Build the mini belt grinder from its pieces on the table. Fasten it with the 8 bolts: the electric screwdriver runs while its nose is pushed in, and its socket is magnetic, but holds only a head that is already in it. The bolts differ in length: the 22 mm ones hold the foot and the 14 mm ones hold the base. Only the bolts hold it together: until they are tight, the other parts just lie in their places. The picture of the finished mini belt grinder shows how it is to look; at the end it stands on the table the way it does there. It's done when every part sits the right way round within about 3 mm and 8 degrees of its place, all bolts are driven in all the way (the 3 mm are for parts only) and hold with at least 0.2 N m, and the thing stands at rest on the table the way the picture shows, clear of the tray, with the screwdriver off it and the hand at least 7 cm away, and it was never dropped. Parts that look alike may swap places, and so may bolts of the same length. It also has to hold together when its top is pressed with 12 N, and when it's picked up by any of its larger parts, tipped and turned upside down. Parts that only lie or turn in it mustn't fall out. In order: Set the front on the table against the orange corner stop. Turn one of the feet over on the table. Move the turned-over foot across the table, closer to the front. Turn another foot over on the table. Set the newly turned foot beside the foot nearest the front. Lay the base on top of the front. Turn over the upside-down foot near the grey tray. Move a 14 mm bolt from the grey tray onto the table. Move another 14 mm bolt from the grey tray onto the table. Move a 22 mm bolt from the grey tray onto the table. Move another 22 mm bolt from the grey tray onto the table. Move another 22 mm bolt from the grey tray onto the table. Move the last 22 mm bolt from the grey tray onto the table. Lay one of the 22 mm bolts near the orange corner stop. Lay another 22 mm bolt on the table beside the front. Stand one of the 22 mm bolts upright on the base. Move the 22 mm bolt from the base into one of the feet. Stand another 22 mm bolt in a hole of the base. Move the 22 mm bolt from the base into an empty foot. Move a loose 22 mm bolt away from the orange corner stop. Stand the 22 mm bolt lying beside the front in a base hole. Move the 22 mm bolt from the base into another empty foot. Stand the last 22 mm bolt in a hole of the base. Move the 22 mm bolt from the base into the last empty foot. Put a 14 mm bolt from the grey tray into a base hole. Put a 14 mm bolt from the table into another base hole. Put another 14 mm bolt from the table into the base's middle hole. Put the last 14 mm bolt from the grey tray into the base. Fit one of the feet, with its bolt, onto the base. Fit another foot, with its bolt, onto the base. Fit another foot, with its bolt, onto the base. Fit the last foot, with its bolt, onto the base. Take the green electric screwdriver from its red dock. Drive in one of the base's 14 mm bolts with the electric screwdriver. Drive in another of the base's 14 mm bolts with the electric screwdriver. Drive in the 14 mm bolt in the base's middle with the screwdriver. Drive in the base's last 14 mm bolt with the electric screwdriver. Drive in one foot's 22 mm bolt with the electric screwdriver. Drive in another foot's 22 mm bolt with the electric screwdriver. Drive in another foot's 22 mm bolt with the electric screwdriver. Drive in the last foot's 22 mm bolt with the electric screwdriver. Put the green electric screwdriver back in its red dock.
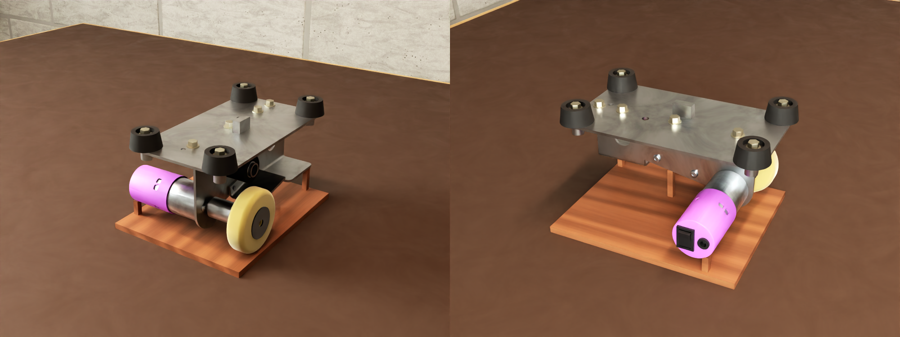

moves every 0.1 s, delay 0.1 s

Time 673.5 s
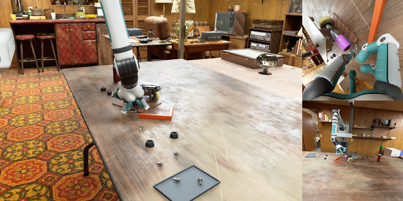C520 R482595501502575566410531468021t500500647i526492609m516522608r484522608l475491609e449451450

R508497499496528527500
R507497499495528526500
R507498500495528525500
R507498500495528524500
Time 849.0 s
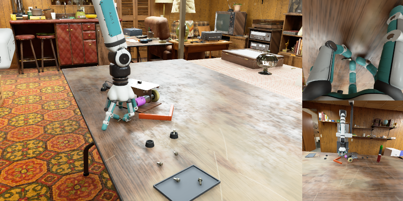C520 R470610491500600500599500485019t500482632i611464631m510513632r490515633l389464630e440452471

hold
hold
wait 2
R500493499
R501486498
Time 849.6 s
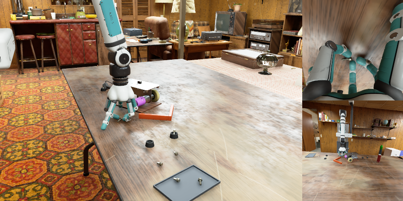C520 R470610491500600500599500485020t500482632i612464629m511514632r489515633l387463629e440452471

R504483492
R508484486
R511485482
R512486480
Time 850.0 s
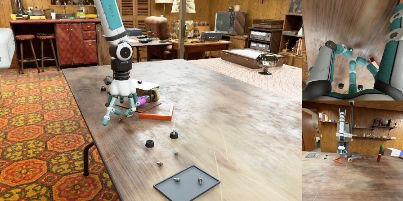C520 R473603487500600500599500485020t500482632i612463629m511514632r489515633l387463629e439447467

R511488483
R508490487
R505494492
hold
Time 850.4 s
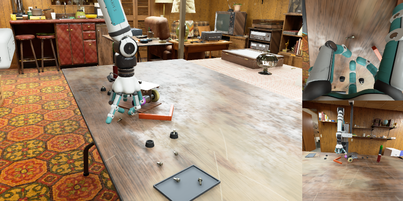C520 R477599481500600500599500485020t500482632i612463629m511514632r489515633l387463629e439444462

R500499499
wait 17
R499500500
R496503502501499500500
R492507506
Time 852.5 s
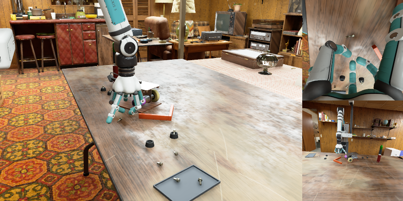C520 R477599481500600500599500485020t500482632i612463629m511514632r489515633l387463629e439444461

R489511511500498500500
R487512515500497500500
R486513516500497500500
R488513514500497500500
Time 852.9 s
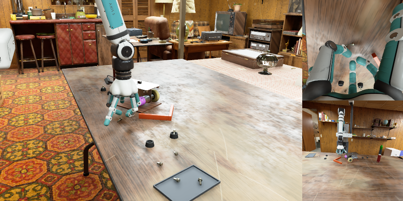C520 R474603484500600500599500487020t500482632i612463629m511514632r489515633l387463629e439447466

R492513508
R496511502
R498508499
R499504500
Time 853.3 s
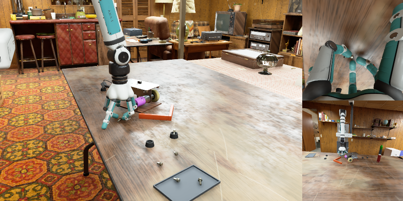C520 R469609490500600500600500490020t500482632i612463629m511514632r489515633l387463629e440451470

R500501500
hold
hold
hold
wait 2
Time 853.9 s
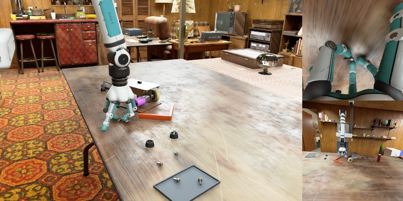C520 R469611490500600500600500490020t500482632i612463629m511514632r489515633l387463629e440452471

R499500499
hold
Rr500499500
Rt500504500m498497500r502497500
Rt500505500m497496500r503496500
Rm497496500r503496500
Rt500505500m497496500r503496500
Rt500505500m497496500r502498500
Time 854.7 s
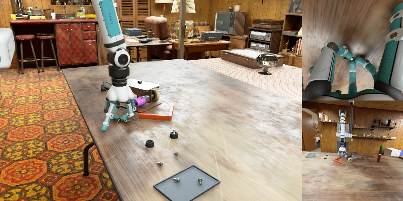C520 R469611490500600500600500490012t500487632i612463629m508511633r492511633l387463629e440452471

Rt500499500m497496500r500500499
R500501499m496496499r500500499
R500501499t500503499m499500499r501498499
Rt500505498i496501504m500500499r502497499l503501502
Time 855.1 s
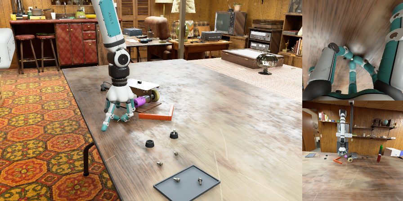C520 R469611490500600500600500490008t500487633i612463629m506507633r492511633l387463629e440452471

Ri494502505l505501504
Ri494502505l505502505
Ri495502504m499500499l506502505
R499498499i494502505l506502505
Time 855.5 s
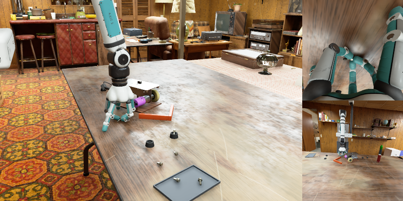C520 R469611490500600500600500490007t500489633i608465633m506507632r492511633l391464633e440452471

R499497498
R499497498i494502504r502496497l504501503
Ri497501502l503501502
Rt500502499i498501502m499499499
